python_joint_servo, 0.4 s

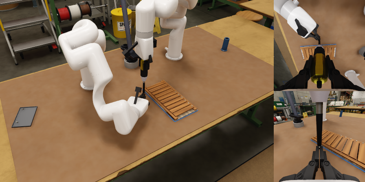R joints -19 45 16 103 39 99 -149, 433 -178 96, -63 75 -18, 77 64 -1, 2. L joints 37 31 25 66 -13 87 -32, 420 -162 296, -1 1 -100, -100 5 1, 33. Camera 1214 -668 900, -67 39 -64, 51 86 -1
right.servo_j([-0.330, 0.777, 0.283, 1.791, 0.677, 1.721, -2.607])
right.gripper.move(0.002)
left.servo_j([0.653, 0.544, 0.443, 1.149, -0.225, 1.510, -0.562])
left.gripper.move(0.033)

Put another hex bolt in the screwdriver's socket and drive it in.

right.servo_j([-0.330, 0.777, 0.285, 1.794, 0.679, 1.721, -2.607])
right.gripper.move(0.000)
left.servo_j([0.614, 0.548, 0.508, 1.158, -0.260, 1.512, -0.955])
left.gripper.move(0.000)
